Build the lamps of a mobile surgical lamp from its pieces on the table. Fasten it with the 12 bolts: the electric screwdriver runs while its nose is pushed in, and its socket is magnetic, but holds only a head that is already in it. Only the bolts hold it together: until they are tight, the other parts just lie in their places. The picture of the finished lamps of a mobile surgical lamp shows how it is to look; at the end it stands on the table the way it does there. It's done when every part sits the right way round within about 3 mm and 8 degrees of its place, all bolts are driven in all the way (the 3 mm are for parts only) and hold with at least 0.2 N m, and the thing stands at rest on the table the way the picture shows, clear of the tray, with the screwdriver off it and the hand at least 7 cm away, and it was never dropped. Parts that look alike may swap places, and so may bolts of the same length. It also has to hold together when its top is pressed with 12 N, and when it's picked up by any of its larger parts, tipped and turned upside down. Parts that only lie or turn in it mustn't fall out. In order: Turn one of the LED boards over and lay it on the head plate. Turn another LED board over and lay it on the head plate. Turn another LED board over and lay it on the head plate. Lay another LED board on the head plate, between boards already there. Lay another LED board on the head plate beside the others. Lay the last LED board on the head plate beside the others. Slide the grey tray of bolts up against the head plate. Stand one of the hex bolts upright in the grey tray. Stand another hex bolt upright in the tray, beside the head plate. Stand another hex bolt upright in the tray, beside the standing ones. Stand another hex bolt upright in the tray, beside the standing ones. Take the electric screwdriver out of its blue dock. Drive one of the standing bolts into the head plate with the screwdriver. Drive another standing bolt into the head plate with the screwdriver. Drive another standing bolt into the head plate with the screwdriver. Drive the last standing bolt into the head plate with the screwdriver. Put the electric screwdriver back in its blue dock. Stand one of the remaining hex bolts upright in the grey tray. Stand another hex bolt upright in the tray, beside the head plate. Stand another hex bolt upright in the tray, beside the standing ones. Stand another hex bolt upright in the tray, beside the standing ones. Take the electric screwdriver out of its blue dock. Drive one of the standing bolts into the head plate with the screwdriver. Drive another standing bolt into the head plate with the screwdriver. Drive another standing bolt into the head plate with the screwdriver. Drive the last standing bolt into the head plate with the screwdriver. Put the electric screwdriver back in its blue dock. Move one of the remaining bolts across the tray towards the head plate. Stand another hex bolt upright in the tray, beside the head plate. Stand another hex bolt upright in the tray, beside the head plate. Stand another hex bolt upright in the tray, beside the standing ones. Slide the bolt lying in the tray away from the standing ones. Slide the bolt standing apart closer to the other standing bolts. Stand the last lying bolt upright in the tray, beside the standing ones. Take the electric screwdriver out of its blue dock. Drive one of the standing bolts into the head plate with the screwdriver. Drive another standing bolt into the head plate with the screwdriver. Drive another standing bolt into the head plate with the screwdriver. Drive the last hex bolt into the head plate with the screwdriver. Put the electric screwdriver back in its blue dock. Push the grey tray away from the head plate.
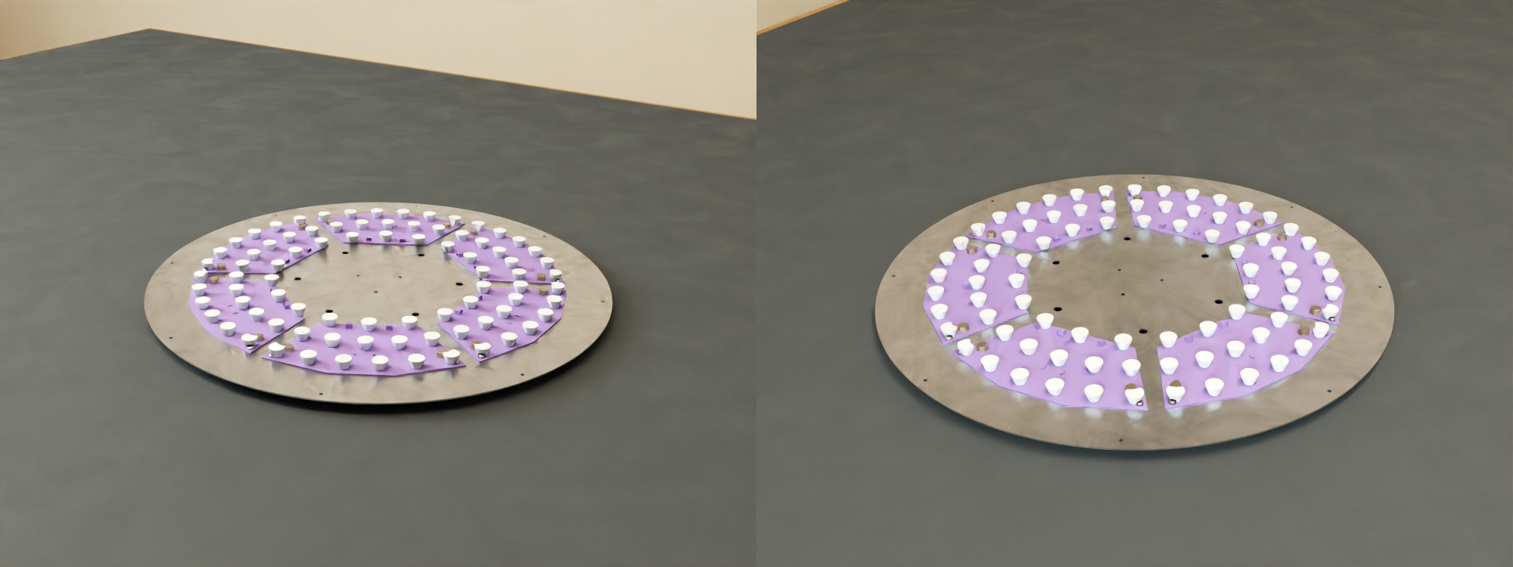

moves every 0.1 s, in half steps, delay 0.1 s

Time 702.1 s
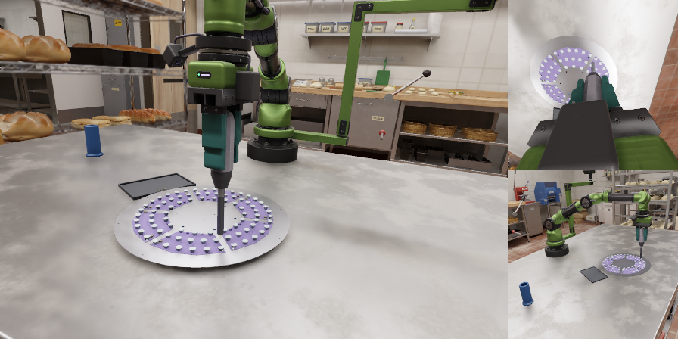C518 R488531351500600499462499408030e501476428

R499500498
hold
hold
hold
hold
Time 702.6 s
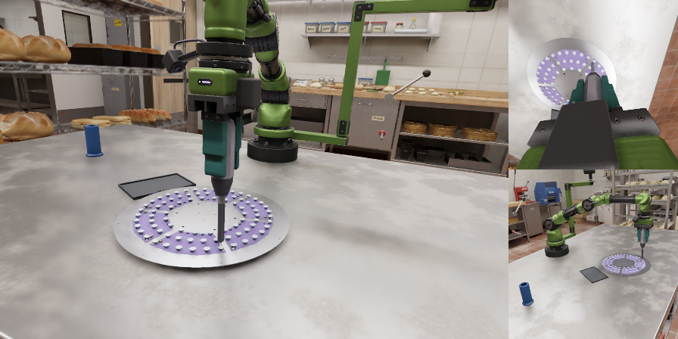C518 R488532350500600499463499407030e501479427

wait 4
R497500503
R495504505
R495506503
R499506502
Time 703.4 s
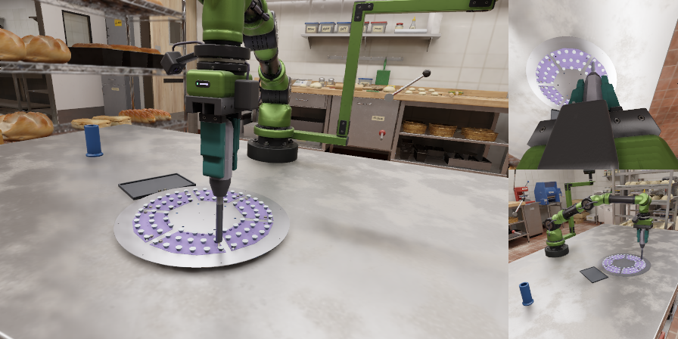C518 R487533351500600499463499407030e501478428

R501506502
R500504500
R500502500
R500502500
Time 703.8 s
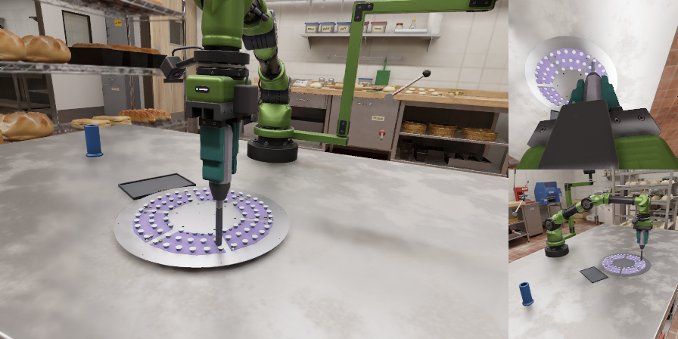C518 R487534351500600499463499407030e501477428

R500502500
R501502502
R501504502
R501506502502500499500
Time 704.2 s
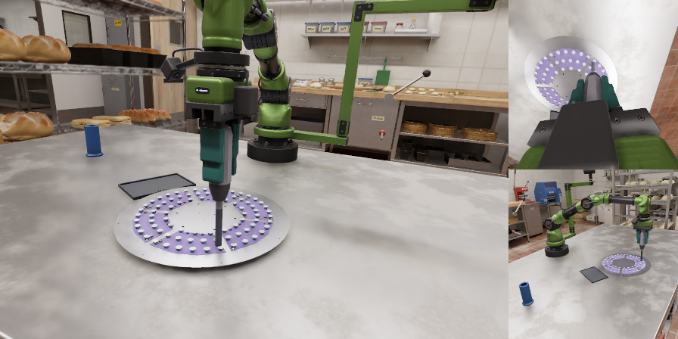C518 R487535351500600498463498407030e501477428

R500498500
hold
R500498500500500500500
hold
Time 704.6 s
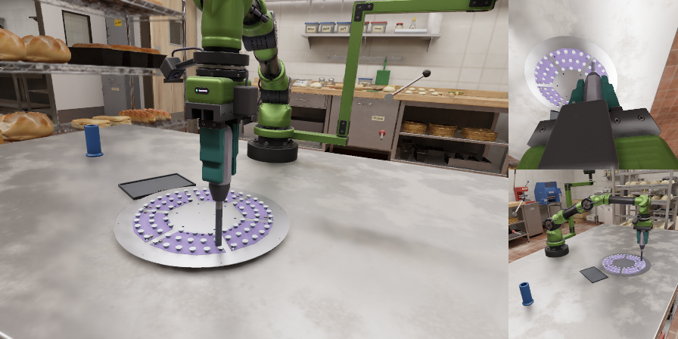C518 R487535351500600499463499407030e501478428

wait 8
R500500500
hold
hold
R502500499
R502500501
R503500503
R501500504
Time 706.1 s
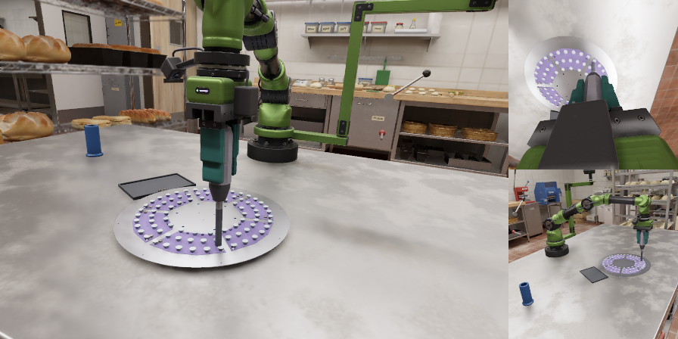C518 R487535351500600499463499407030e501477428

R499500504
R497500503
R496500501
R498500499
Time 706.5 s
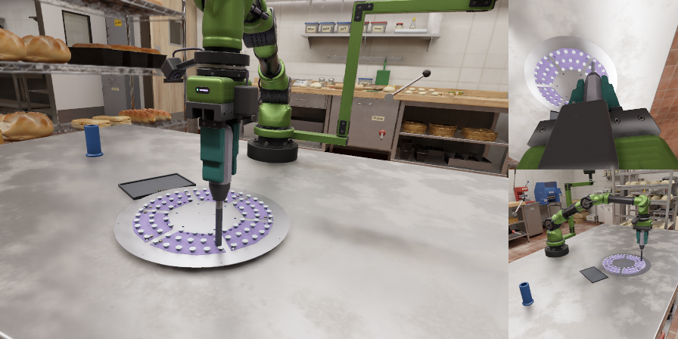C518 R487535351500600498463498407030e500476429

R499500498
hold
R502500499
R502502501
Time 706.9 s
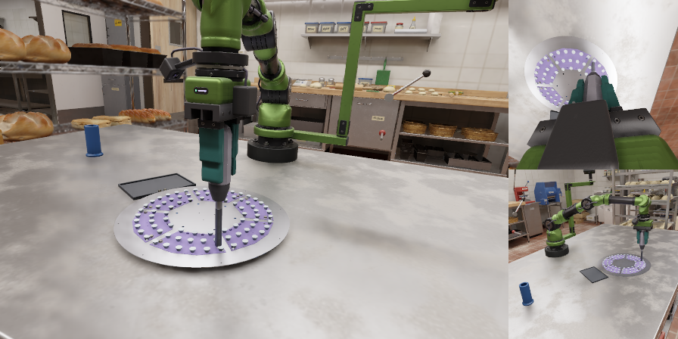C518 R487535351500600499463499407030e501477428

R502506501
R500508500
R500510500
hold
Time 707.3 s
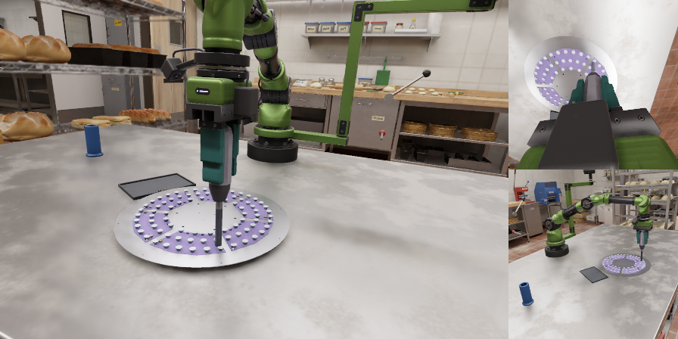C518 R487535351500600499463499407030e501477428

hold
hold
R500508500
hold
